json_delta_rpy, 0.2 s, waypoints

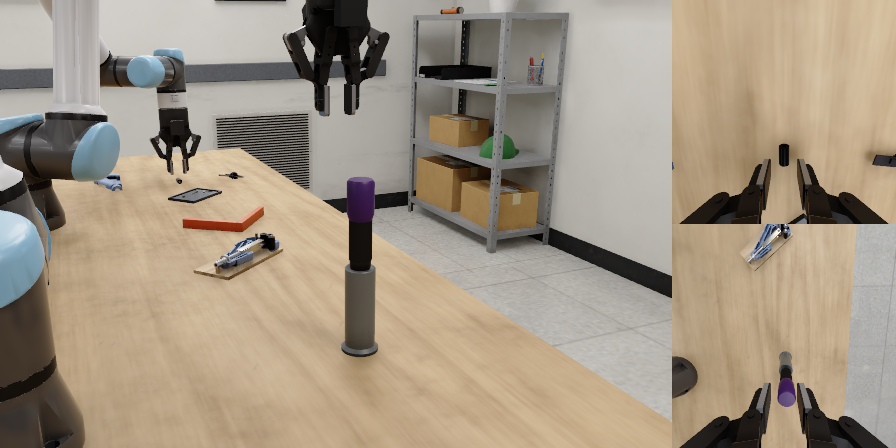R 471 -291 1080, 0 0 -100, 100 -2 0, 28. L 424 697 810, 0 -7 -100, 100 0 0, 28. Camera 148 -1066 1163, 37 89 -29, 92 -38 0

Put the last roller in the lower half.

{"right": {"position": {"x": 0.1, "y": 0.1, "z": -0.1}}, "left": {"position": {"x": -0.6, "y": 3.9, "z": 0.0}, "rotation": {"roll": -8.9, "pitch": 0.0, "yaw": 0.5}}}
